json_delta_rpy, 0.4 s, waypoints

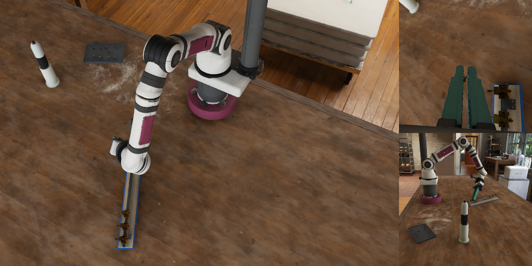R 322 -157 826, -40 -65 -64, -44 75 -49, 6. Camera 763 382 1848, -48 -27 -84, -49 87 -1

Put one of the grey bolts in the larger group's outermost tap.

{"arm": {"position": {"x": 47.9, "y": 36.5, "z": 4.6}, "rotation": {"roll": -1.6, "pitch": 10.1, "yaw": 21.1}, "grip": 0.08}}
